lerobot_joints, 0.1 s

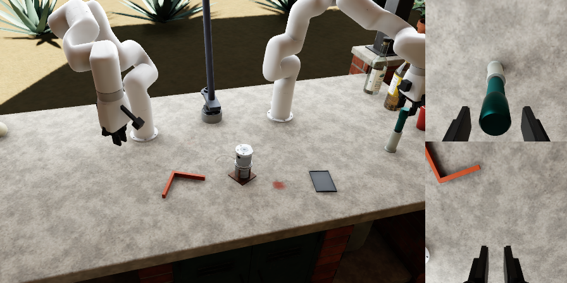R joints 56 -37 -54 127 -30 78 -32, 431 -411 270, 0 0 -100, 72 -69 0, 17. L joints -19 8 -28 111 4 61 43, 415 692 216, 1 2 -100, 100 2 1, 56. Camera 1367 -335 930, -77 19 -61, 24 97 0
{"right_j1.pos": 55.6, "right_j2.pos": -36.7, "right_j3.pos": -54.1, "right_j4.pos": 127.1, "right_j5.pos": -29.7, "right_j6.pos": 78.4, "right_j7.pos": -32.2, "right_grip.pos": 19, "left_j1.pos": -18.8, "left_j2.pos": 7.6, "left_j3.pos": -27.8, "left_j4.pos": 111.2, "left_j5.pos": 3.7, "left_j6.pos": 60.9, "left_j7.pos": 43.0, "left_grip.pos": 63}

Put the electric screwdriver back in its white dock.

{"right_j1.pos": 55.6, "right_j2.pos": -36.7, "right_j3.pos": -54.1, "right_j4.pos": 127.1, "right_j5.pos": -29.7, "right_j6.pos": 78.4, "right_j7.pos": -32.2, "right_grip.pos": 19, "left_j1.pos": -18.6, "left_j2.pos": 6.3, "left_j3.pos": -27.9, "left_j4.pos": 108.5, "left_j5.pos": 2.9, "left_j6.pos": 64.7, "left_j7.pos": 43.6, "left_grip.pos": 63}
